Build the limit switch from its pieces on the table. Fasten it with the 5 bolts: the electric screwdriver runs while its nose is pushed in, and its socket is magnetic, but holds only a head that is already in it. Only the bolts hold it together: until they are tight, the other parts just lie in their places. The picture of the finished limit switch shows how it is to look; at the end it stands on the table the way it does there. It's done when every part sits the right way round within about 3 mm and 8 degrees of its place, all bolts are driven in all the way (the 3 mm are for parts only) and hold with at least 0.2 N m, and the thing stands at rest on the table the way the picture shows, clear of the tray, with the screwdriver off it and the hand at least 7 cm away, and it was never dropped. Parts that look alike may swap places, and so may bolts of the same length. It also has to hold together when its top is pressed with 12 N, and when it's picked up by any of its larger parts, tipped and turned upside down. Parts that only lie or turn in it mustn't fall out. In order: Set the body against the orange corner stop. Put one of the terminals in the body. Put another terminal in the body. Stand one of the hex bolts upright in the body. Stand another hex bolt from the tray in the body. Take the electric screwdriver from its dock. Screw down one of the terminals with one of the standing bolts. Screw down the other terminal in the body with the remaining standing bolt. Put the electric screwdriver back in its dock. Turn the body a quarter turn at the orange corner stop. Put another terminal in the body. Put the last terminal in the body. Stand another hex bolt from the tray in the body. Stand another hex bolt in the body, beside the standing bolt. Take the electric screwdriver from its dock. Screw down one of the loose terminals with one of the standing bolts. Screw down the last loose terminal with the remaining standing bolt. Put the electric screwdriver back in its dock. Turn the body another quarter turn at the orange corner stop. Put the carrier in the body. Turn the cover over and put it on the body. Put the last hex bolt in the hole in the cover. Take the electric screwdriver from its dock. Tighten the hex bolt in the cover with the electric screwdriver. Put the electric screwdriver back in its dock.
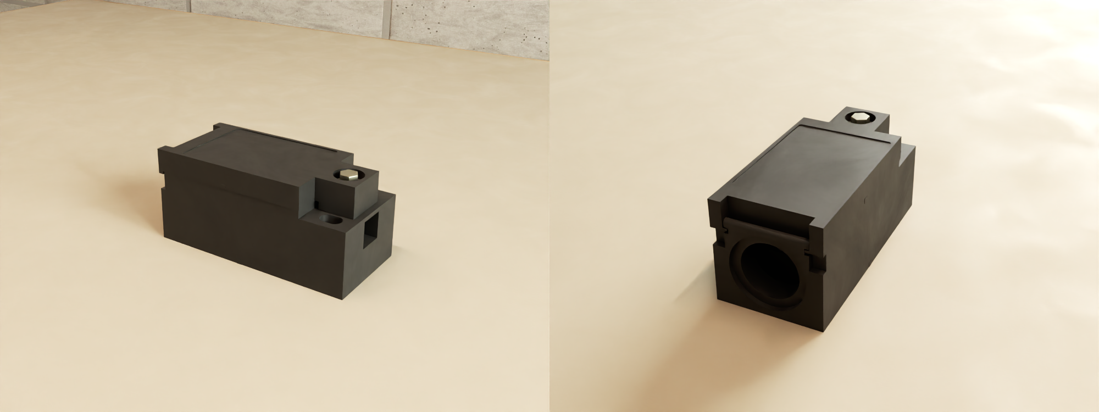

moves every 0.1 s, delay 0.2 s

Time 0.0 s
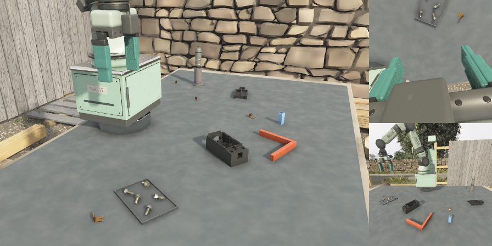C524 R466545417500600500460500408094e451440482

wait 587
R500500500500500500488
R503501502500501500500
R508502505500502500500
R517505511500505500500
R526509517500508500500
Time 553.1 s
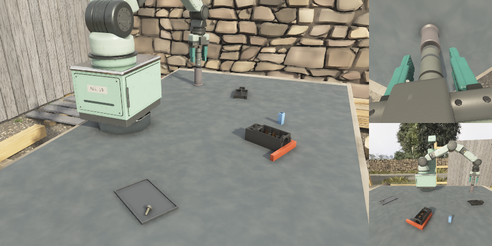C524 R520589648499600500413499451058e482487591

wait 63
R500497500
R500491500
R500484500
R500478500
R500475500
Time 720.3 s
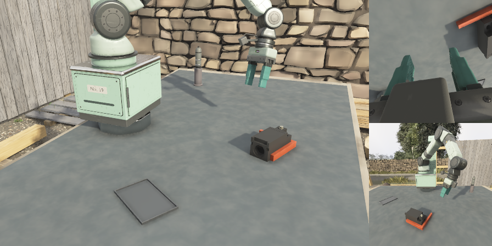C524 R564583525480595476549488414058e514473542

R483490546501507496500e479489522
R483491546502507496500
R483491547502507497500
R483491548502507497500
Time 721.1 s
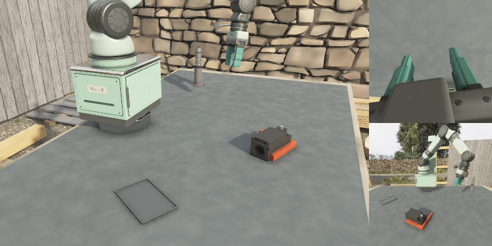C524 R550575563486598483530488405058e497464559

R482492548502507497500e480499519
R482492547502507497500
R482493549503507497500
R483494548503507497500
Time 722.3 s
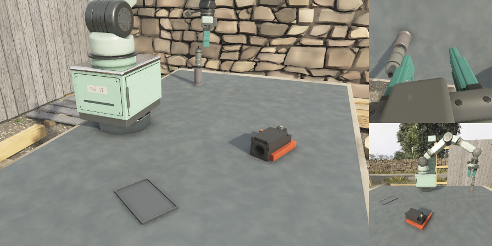C524 R526566629497600496495496400058e476469582

R489511530502504498500
R493517517501502499500
R498521507e498513509
R500524502
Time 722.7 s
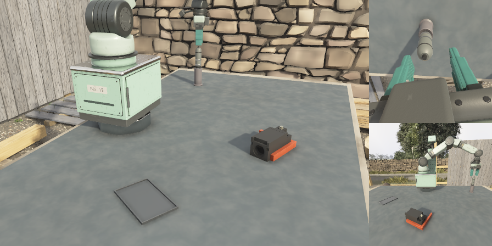C524 R520568646500600499486499401058e473477589

R500522500
R500515499
R500509499
hold
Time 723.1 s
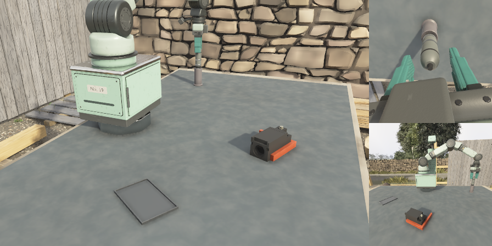C524 R520577648500600500485500401058e473482592

hold
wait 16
R500501501
R501506501
R501512501501501500500
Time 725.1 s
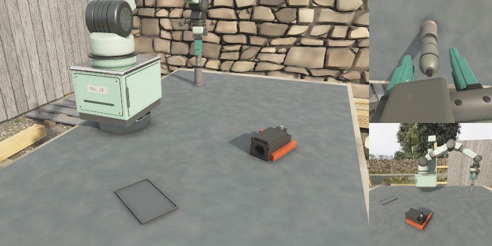C524 R520579648500600500485500401058e473483593

R501515501
R500515500
R500513500
R500510500
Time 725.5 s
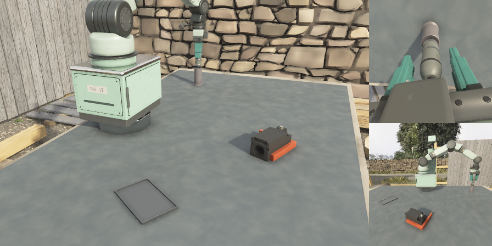C524 R520583648500600501485501401058e474485594

R500506500
hold
hold
R500500500500500499466
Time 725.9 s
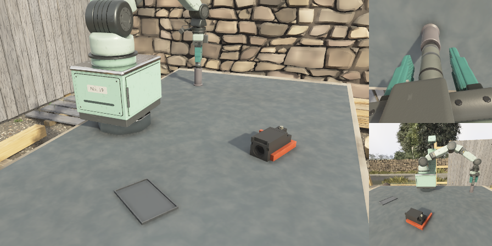C524 R520588648500600501485501401058e475488595

hold
hold
R500500500
hold
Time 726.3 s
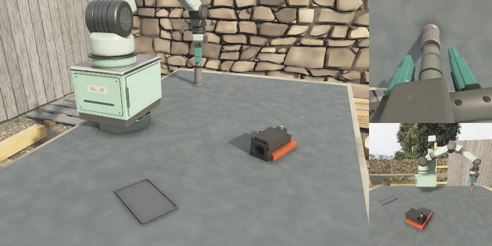C524 R520588648501600501485501401049e474487595

hold
hold
hold
R500500500500500500490
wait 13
R500496500
R500490500
R500482500
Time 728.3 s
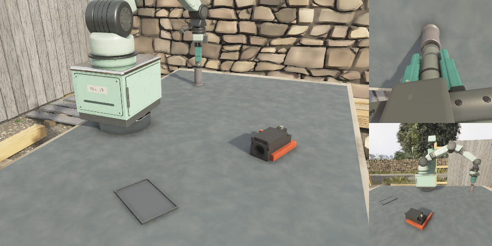C524 R520588648501600501485501401031e474487595

R500475500
R500473500
R500472500
R500473500
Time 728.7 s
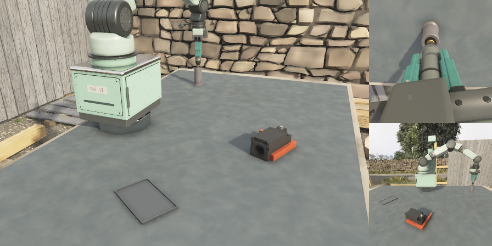C524 R520580648501600501485501401031e473484593

R500474500
R500474500
R500474499
R504478490500501501500
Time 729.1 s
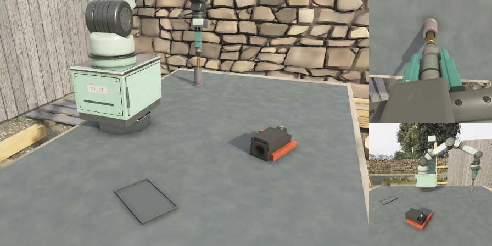C524 R520568648501600501485501401031e472478590

R508483477500502501500
R513486464500504500500
R515490456500505500500e499476480
R518492451500505500500
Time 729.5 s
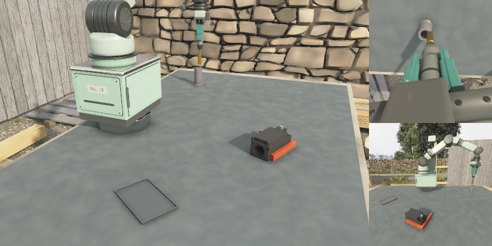C524 R522560642500600501483501402031e472472586

R517494451499505500500
R518495451499506500500
R518497451500506500500
R517497450500505500500
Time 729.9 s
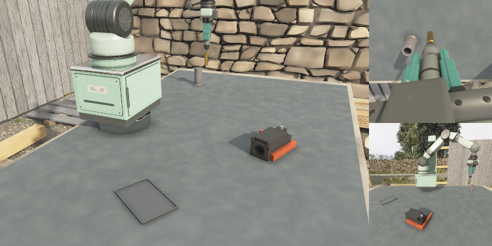C524 R530557621500600501475501403031e472462577

R516497450500505500500
R517498450500506500500
R517498450499506501500
R518498450499506501500
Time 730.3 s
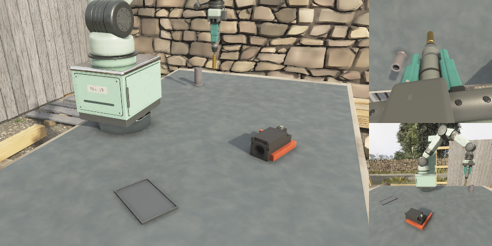C524 R537556599501600501467501406031e475455567

R518498450500505500500
R517498450500505500500
R516498451500505500500e509497485
R517500450500506500500
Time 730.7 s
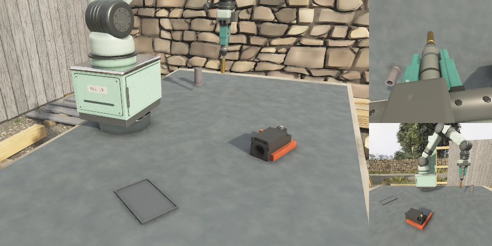C524 R544556577500600501459501409031e480451558

R517501450500506500500
R518500450500506500500
R518500452499505500500
R518501451499505500500
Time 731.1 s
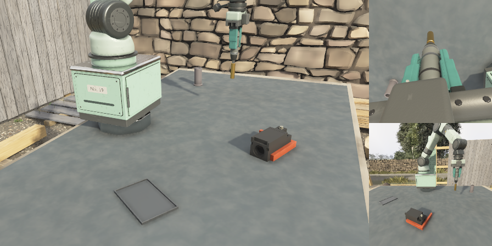C524 R551556556500600501452501413031e484450551

R518501450500506500500
R518501450500506500500
R517501451500505500500
R517501450500505500500
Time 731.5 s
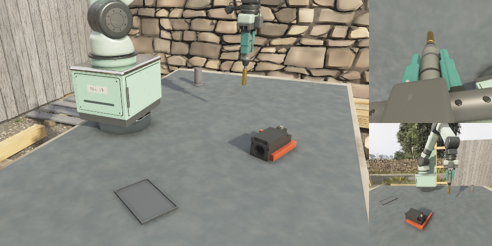C524 R559556535500600501444501417031e492452543

R516502450500505500500
R517503450499506500500
R518505449499506500500
R518505451500505500500e522517480
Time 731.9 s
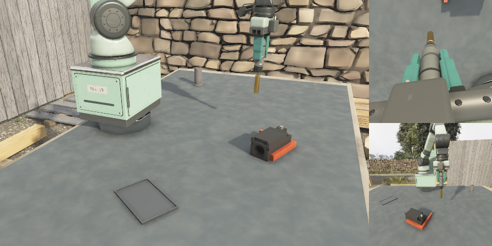C524 R566557513499600501438501422031e500455535

R517505451500505500500
R517506452500506499500
R517508453500506499500
R514510459500505500500
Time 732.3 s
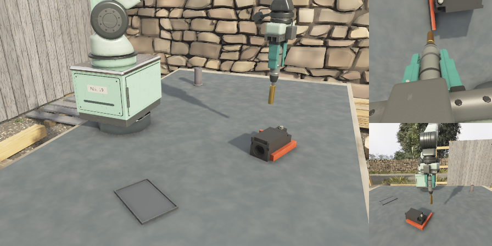C524 R574560491499600501432500427031e509462525

R511513467499503500500
R507514481499502500500
R503513493
R501509499
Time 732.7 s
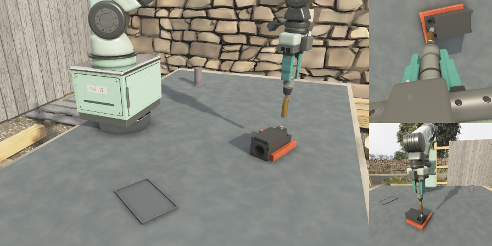C524 R579565475499600501427500431031e517471515

hold
R500500500
hold
hold
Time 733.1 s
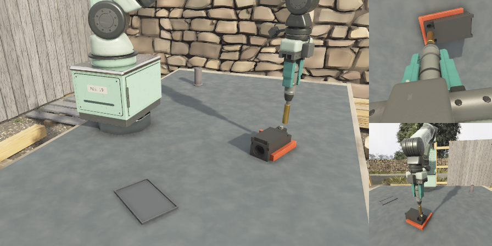C524 R580568474499600500427500432031e519474513

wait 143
R499500499502500500500
R498501497504500500500
R496503496506500500500
R496505497506500500500
R497505498504500500500
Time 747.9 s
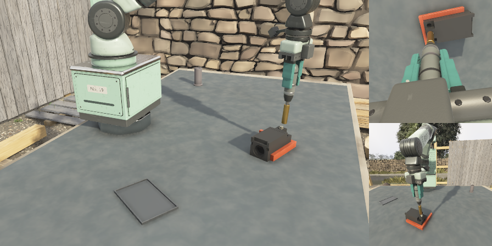C524 R579569473499600504427503432031e519474512

R499505499502500500500
R500504500
R500504500
R500503500
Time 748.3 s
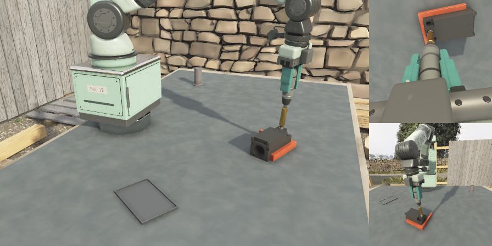C524 R578572473499600510427506432031e519475508

R500503500
R500504501
R500505501500500500500
hold
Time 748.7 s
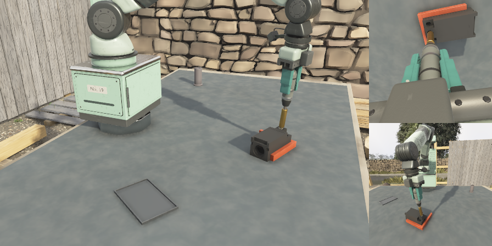C524 R578572473499600510427506432031e519475507

R500504501
hold
hold
hold
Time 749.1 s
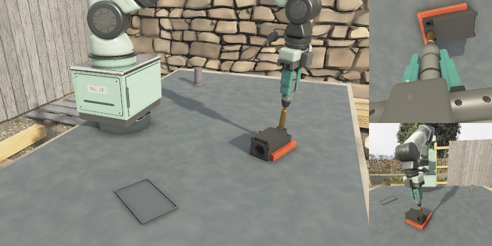C524 R578574473499599510427506432031e520476507

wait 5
R500500501
R500499503498500499500
R500499505497500499500
R500498505497500500500
R500498505497500500500
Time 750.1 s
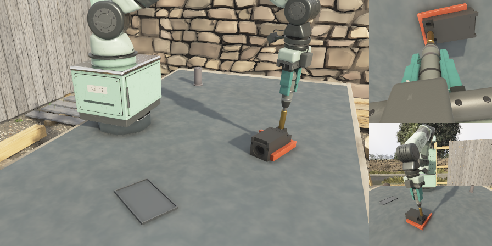C524 R578574473499600509427506432031e520475508

R500498505497500499500
R500498504497500499500
R500500504497500500500
R500502502
